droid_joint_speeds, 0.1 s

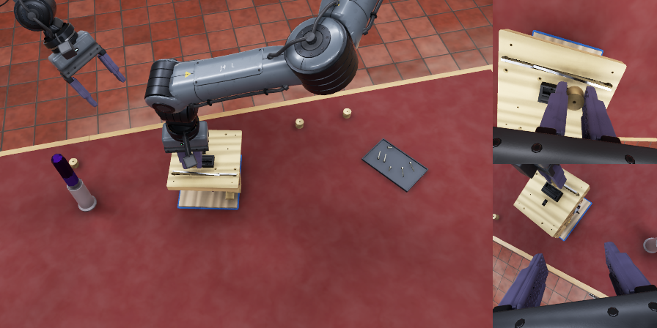R joints 84 67 -109 115 -47 10 -114, 401 -224 306, 0 52 -86, 94 -30 -18, 72. L joints 69 5 -105 77 -69 -16 12, 413 -14 168, -1 -1 -100, 50 -87 0, 22. Torso joints 604. Base. Camera 874 406 1078, -47 -28 -84, -46 89 -4

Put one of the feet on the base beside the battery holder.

[0.00, -0.01, 0.00, 0.00, 0.00, 0.00, 0.00, 0.24, 0.05, -0.41, -0.03, -0.83, 0.05, 0.35, -0.58, 1.00, 0.000, 0.000, 0.000, 0.00]
